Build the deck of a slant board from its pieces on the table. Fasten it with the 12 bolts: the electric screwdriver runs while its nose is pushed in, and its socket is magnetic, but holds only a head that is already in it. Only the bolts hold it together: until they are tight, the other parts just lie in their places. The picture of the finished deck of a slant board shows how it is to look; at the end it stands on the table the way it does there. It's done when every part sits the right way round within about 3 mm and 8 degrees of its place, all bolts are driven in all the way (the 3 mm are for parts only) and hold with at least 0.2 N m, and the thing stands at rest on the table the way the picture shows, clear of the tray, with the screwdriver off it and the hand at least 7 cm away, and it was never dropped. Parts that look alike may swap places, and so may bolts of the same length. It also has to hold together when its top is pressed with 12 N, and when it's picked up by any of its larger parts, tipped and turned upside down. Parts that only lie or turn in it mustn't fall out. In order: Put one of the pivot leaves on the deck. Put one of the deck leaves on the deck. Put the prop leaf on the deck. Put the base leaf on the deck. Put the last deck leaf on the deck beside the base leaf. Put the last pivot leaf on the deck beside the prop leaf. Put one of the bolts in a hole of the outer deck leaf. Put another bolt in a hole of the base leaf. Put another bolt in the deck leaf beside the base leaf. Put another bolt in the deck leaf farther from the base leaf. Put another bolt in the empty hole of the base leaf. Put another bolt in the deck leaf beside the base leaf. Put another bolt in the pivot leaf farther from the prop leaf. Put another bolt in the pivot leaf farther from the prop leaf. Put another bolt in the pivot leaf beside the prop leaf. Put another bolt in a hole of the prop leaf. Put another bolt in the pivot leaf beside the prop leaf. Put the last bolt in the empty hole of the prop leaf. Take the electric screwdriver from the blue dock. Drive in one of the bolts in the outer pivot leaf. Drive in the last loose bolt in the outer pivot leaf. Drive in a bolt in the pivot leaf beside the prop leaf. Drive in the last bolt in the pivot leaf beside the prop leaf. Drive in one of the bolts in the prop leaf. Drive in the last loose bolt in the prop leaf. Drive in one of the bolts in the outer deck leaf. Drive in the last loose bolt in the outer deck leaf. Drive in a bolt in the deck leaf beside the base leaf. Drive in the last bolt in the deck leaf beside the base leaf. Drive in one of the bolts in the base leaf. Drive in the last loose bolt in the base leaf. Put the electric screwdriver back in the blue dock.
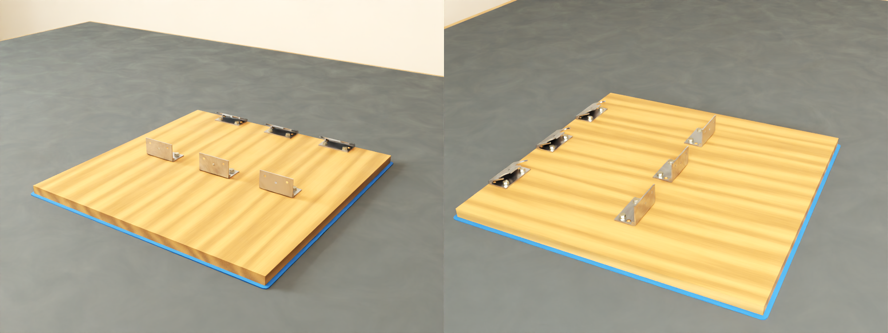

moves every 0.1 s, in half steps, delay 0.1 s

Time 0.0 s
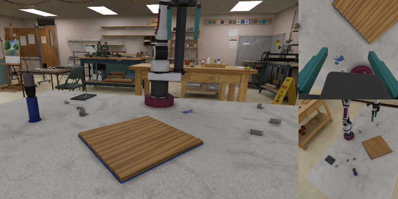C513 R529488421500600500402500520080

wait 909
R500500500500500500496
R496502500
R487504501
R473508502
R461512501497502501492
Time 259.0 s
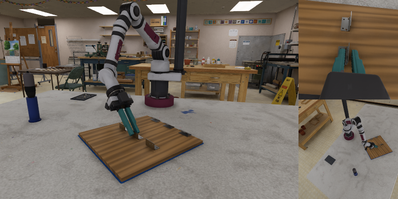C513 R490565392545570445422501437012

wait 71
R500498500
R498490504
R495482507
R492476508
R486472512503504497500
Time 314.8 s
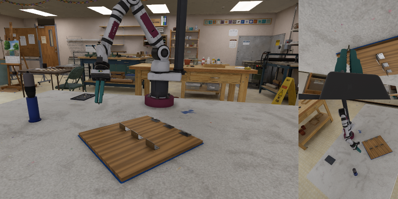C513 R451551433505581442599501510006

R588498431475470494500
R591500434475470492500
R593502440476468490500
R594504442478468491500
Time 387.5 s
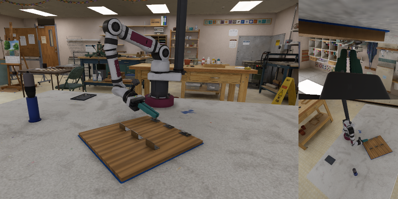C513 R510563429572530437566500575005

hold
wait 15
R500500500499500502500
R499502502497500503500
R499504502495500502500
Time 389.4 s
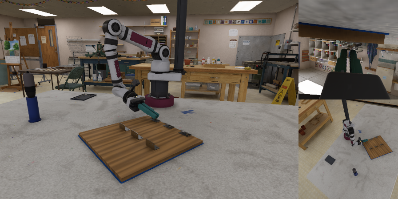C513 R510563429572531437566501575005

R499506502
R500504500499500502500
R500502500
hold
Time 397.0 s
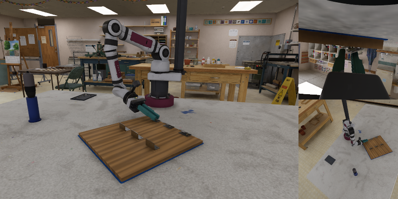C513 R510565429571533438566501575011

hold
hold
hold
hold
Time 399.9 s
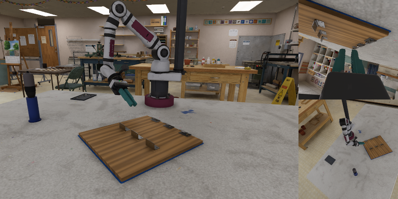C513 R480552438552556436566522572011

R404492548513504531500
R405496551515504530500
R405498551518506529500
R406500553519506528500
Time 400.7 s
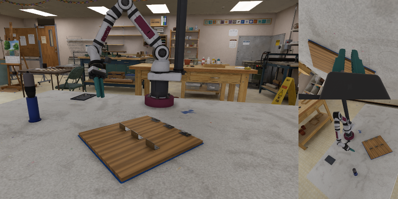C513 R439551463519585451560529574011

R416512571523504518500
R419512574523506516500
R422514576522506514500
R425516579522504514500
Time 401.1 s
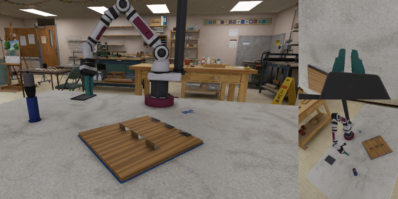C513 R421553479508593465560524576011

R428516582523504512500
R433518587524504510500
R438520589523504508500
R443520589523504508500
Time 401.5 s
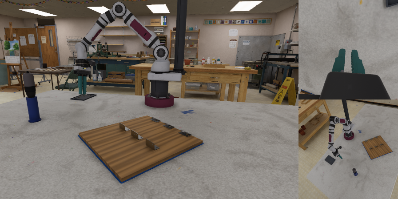C513 R406557497500598480560516578011

R446520590523504508500
R454520589522502505500
R462520584518502503500
R470518572516502504500
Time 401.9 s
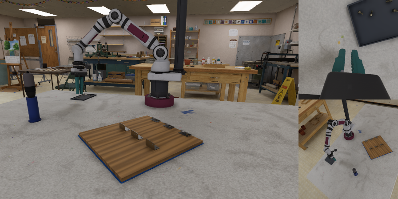C513 R395561517497600494562506578011

R478516558514502504500
R485516541510502502500
R492518525506502501500
R495520513504500500500
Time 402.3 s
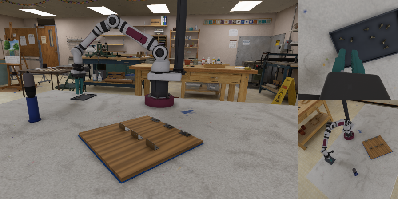C513 R391564528495600502563501578011

R498520504
R500514500
R500510500
hold
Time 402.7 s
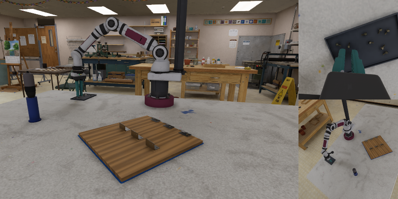C513 R391568529496600503563500578011

hold
R500500500
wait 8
R500502500
R500506500
R500508500
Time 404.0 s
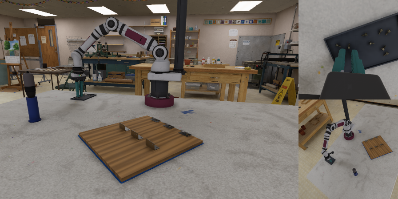C513 R391569529495600504563500578011

R500506500
R500506500
R500506500
R500504500
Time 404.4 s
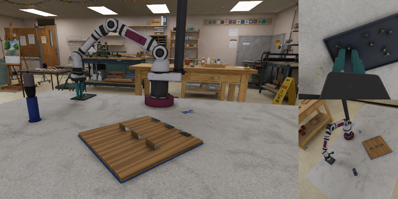C513 R391570529495600503563500578011

hold
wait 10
R500500500500500500497
hold
hold
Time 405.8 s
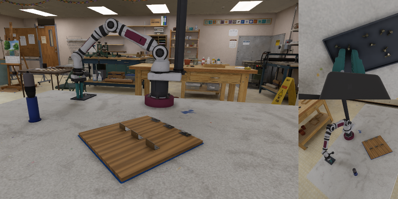C513 R391571529495600504563500578010

hold
R500500500500500500497
hold
hold
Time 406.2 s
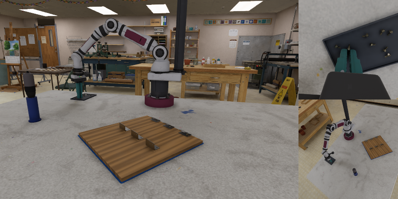C513 R391571529495600504563500578005

hold
hold
R500500500500500500508
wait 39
R500498500
R500490500
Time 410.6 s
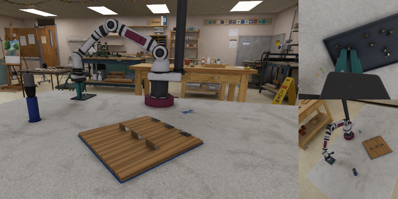C513 R391571529495600504563500578005

R501482498
R501478494
R503478484497500501500
R506482470494498499500
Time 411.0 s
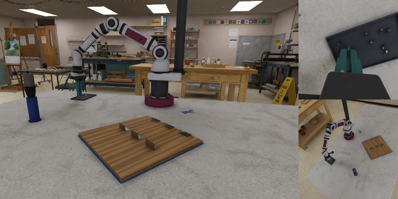C513 R391566527495600503563501578005

R509484454492498499500
R514486436489498500500
R520484422485496500500
R528482410481496498500
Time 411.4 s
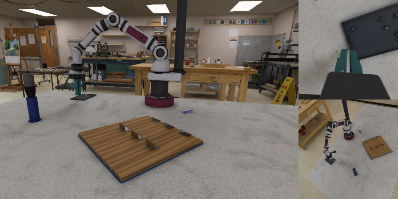C513 R394563514494600495561507579005

R533482401480494496500
R538482399480494496500
R545482400478496495500
R550482402477494492500
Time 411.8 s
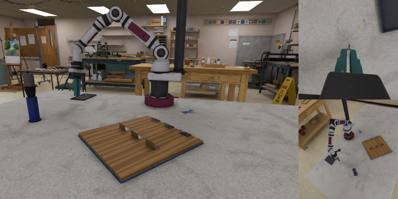C513 R402559492497598482558517579005

R554484403477494492500
R555486406477494492500
R561486408478494491500
R566486411479494489500
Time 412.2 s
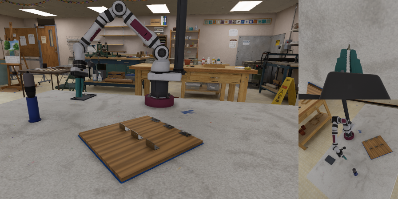C513 R414555471503594467556526579005

R568486412479494487500
R571488415478494486500
R574490418478492486500
R577492422478492484500
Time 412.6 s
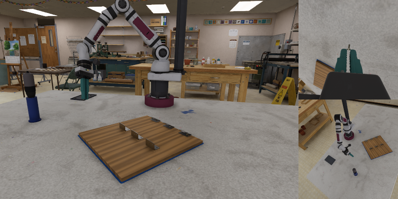C513 R429553453513588454555533577005

R582492424479494482500
R585494427480494481500
R586496430483492480500
R589496433483492478500
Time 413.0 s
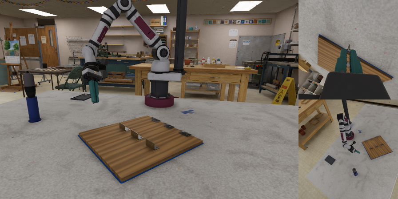C513 R448552436526578444556535575005

R590496436483494478500
R591498439485494479500
R594500442486492477500
R595504445489492476500
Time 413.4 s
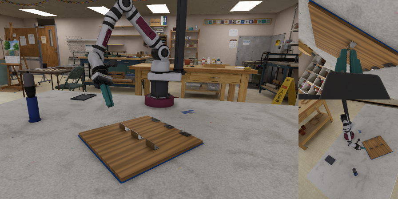C513 R468551423541567438557534574005

R596504447491494475500
R598506453491494475500
R598508459491494475500
R599510462493494475500
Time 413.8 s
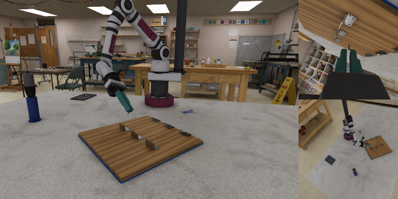C513 R489553412555555437560528575005

R599512466495494476500
R601514471498494475500
R600514475499494476500
R597514480500494478500
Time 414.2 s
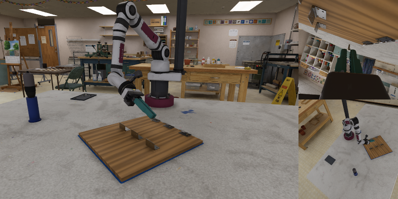C513 R511556405566543439560518578005

R591514486502494481500
R577512493501496483500
R558512496502498486500
R542514498502498490500
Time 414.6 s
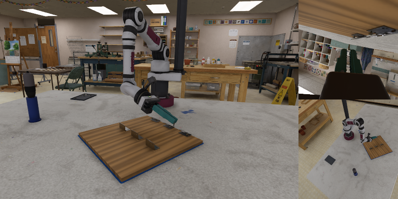C513 R528558403573535441559510580005

R526516500501498494500
R511516500
R504516500
R500514500
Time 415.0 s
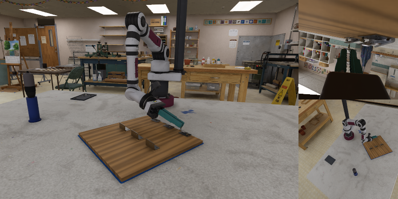C513 R532562402575533442559508580005

R500510500
hold
R500500500
hold
hold
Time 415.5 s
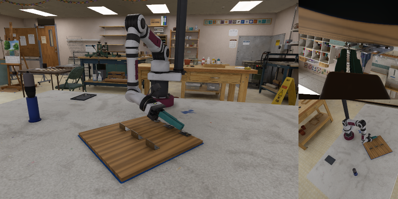C513 R531563403574533442559508580005

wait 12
R500502500
R500504500
R500504500
R500504500
R500504500
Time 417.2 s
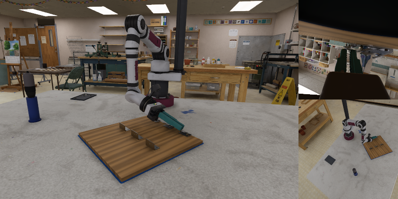C513 R531564402574533442559508580005

R500504500
R500504500
hold
R500502500
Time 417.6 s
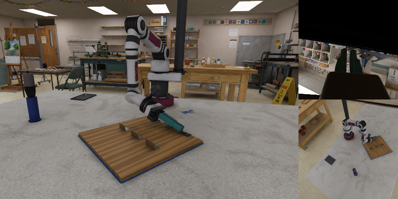C513 R531565402574533442559508580005

hold
hold
hold
hold
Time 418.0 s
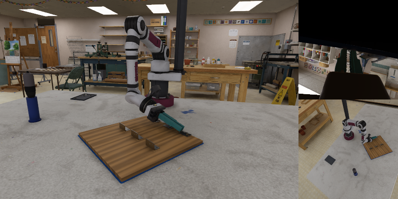C513 R531565402575533442559508580005

hold
hold
hold
hold
R500502500500500500514
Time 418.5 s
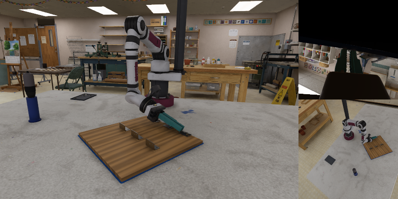C513 R531565402575533442559508580005

R500502500500500500506
hold
hold
hold
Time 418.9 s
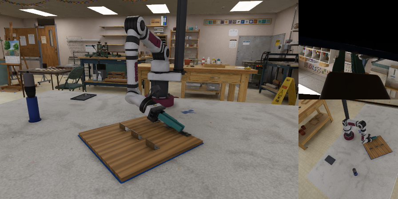C513 R531565403575533442559508580011

hold
hold
hold
hold
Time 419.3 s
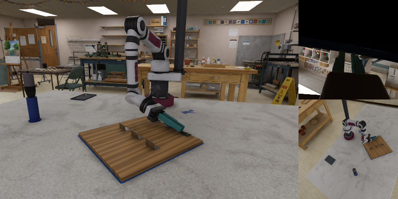C513 R532565403575533442559508580012

hold
hold
hold
hold
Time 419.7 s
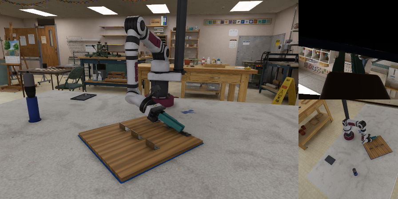C513 R532565403575533442559508580012

hold
hold
hold
hold
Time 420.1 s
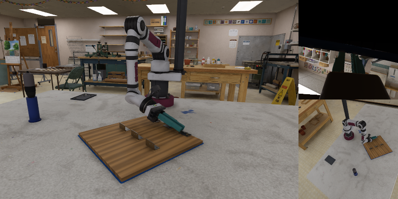C513 R532565403575533442559508580012

hold
hold
hold
hold
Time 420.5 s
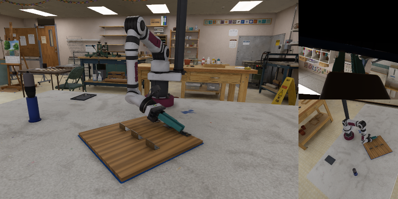C513 R532565403575533442559508580012

hold
hold
hold
hold
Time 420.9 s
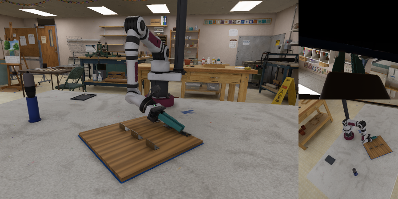C513 R532565403575533442559508580012

hold
hold
hold
hold
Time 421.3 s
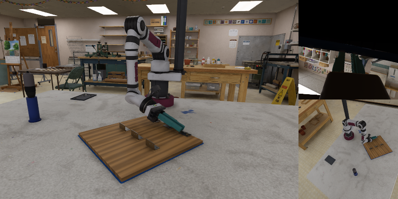C513 R532565403575533442559508580012

hold
hold
hold
hold
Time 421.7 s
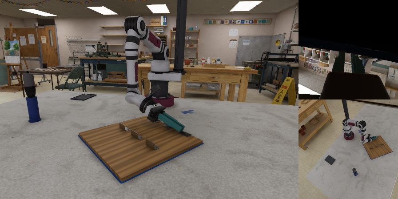C513 R532565403575533442559508580012

hold
hold
hold
hold
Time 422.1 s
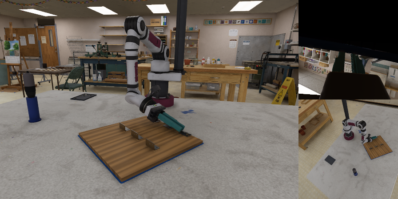C513 R532565403575533442559508580012

hold
hold
hold
hold
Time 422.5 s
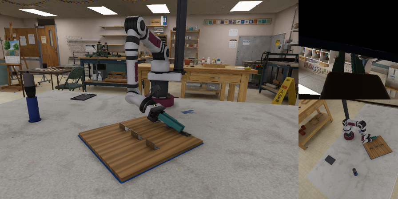C513 R532565403575533442559508580012

hold
hold
hold
hold
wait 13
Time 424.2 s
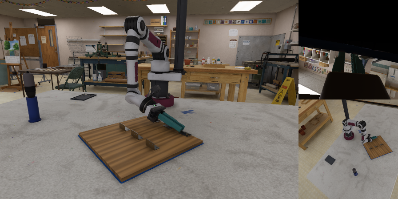C513 R532565403575533442559508580012

R498498499
R498490499
R498482499
R496476500499500502500
R485474500496500505500
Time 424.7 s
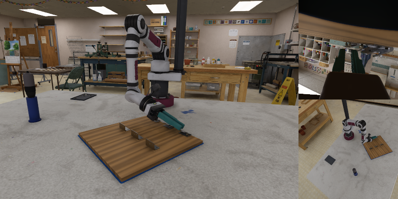C513 R531562402574533442559508580011

R470480500491498507500
R455486503485498511500
R438486504480498516500
R421486506476498520500
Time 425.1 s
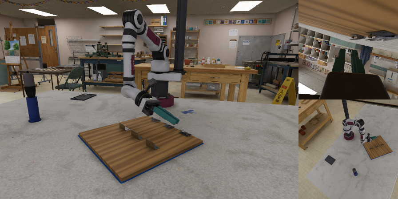C513 R523558403572533440557519580011

R408486511474496526500
R402486517471496531500
R397486522470494535500
R396486525472492536500
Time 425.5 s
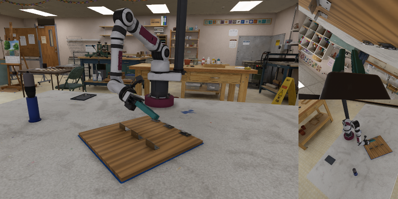C513 R503554406567535435548546574011

R395486532473492538500
R399486538474490541500
R402488541475488544500
R403492544476486546500
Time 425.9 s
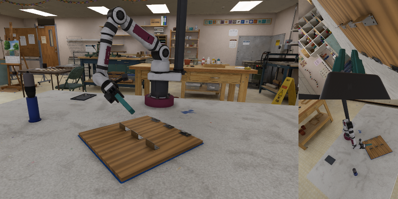C513 R483552413562539432529569566011

R406496547478484547500
R408496552482482549500
R409496557485482550500
R410498559487480551500
